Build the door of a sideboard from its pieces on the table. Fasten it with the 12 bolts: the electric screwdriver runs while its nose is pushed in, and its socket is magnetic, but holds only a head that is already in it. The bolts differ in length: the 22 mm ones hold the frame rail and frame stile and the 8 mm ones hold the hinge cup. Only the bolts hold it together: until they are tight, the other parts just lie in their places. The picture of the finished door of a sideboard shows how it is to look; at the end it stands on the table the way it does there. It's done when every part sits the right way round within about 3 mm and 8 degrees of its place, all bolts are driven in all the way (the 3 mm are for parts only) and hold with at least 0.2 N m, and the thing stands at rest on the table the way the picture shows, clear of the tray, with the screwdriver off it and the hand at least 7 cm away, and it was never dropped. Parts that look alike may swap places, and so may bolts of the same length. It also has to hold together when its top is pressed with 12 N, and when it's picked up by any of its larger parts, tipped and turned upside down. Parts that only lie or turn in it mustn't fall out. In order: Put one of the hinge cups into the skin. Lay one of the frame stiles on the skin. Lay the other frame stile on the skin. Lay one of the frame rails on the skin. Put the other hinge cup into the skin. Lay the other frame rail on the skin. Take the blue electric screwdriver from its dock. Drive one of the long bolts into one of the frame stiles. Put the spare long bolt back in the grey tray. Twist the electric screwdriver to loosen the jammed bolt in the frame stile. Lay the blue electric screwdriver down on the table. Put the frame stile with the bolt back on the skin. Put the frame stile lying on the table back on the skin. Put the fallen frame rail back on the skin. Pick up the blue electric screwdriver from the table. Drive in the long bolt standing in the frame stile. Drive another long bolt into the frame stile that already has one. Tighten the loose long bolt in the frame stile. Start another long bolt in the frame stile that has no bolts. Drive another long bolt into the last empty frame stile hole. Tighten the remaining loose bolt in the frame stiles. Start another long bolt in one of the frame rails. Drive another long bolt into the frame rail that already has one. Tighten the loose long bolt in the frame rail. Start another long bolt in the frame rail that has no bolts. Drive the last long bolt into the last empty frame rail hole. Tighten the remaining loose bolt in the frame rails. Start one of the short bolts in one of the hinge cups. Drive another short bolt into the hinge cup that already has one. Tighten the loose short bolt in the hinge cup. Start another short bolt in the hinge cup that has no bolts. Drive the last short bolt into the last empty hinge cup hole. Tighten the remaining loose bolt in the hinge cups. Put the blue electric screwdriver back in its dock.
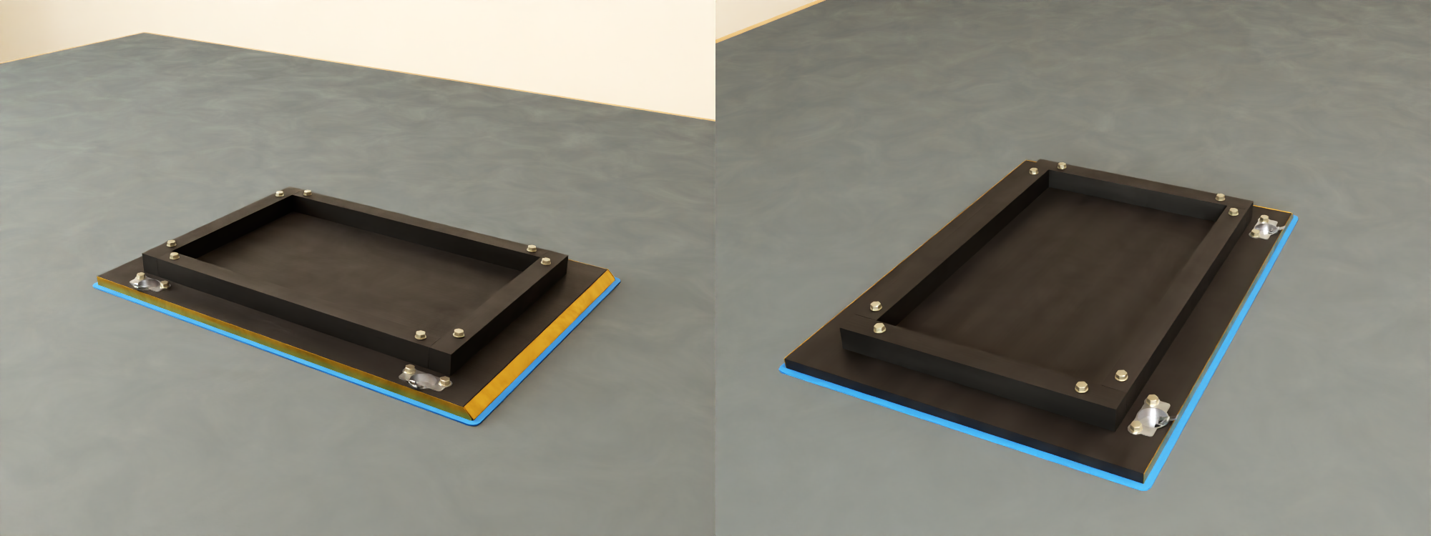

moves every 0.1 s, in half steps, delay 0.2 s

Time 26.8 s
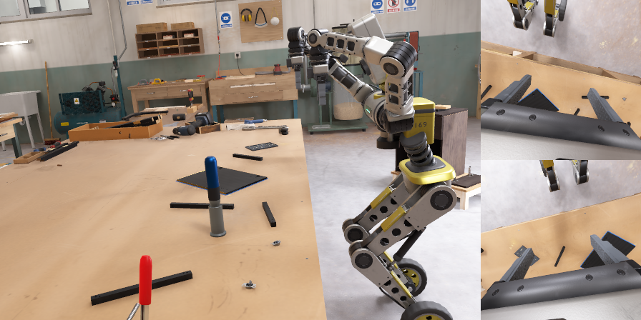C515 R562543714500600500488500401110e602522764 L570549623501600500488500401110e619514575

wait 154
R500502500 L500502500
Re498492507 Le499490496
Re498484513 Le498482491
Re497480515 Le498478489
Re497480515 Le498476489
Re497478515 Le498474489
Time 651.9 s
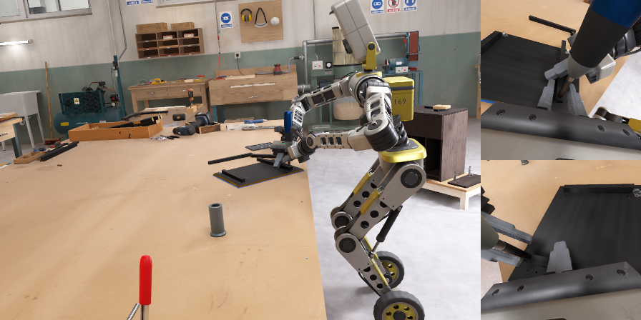C515 R529621678454558433417500556000e574572782 L542612674458551575587500549025e605570575

L501506502500542500500
L501502502500556500500
L503500503502566499500
L501498502502570499500
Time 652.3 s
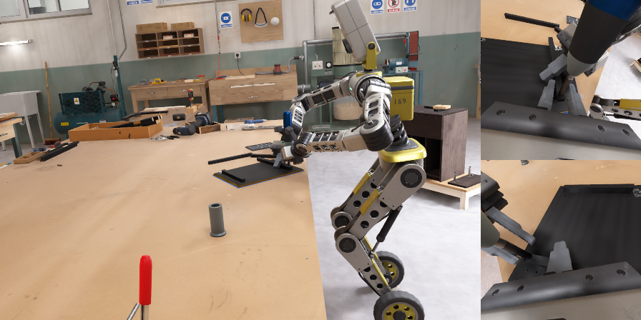C515 R529621678454558433417499556000e574572782 L542613674479551583597500525025e602572576

L503500500500572500500
L503500500500570500500
L504502499500570500500
L503504497499570498500
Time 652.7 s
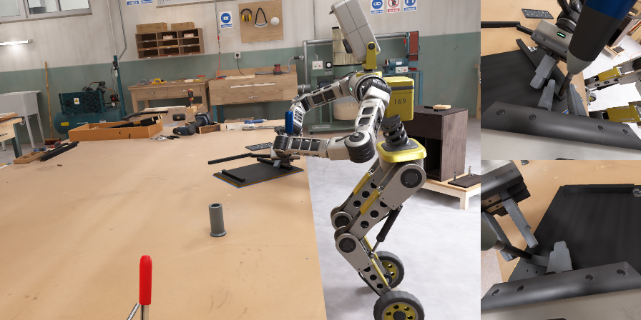C515 R530621678454558433417499556000e574572782 L542612674521550584597500475025e590583587

L500504497497552500500
L499502498497524500476
hold
L497504500
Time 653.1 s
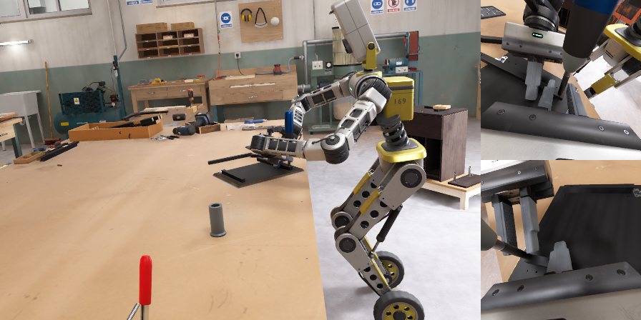C515 R529621678454557432417500556000e574572782 L543612674557550565575500434025e574586602

hold
L497504503
L498504504502484499500
L497504505502460499500
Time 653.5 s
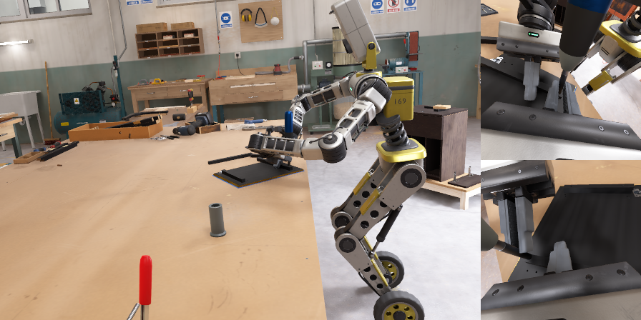C515 R529621678454558433417499556000e574572782 L543612673558551563574500432011e574585602

L495504507502444499500
L495502507502440499500
L494502508503438500500
L491500508501438502500
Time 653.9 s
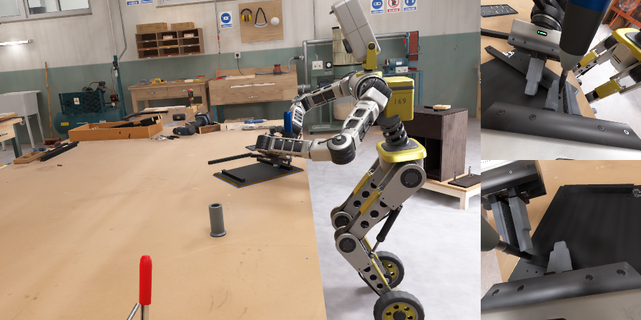C515 R529621678454558433417499556000e574572782 L543612673542551575587500451010e581585594

L488500505500438500500
L486500502500436500500
L484500500501436502500
L483500499500436500500
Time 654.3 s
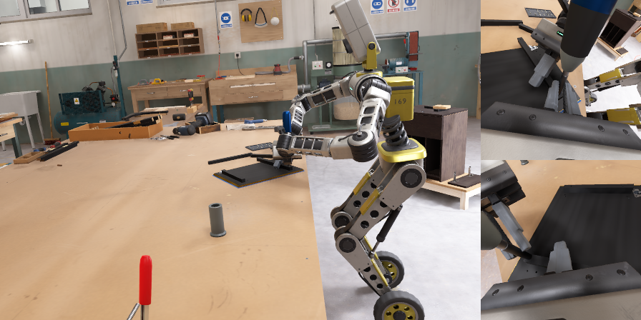C515 R529621678454558433417499556000e574572782 L543612673508551586600500492011e596580582

L483498499500442500500
L485498497501456502500
L485498497503464500500
L486498499503470500500
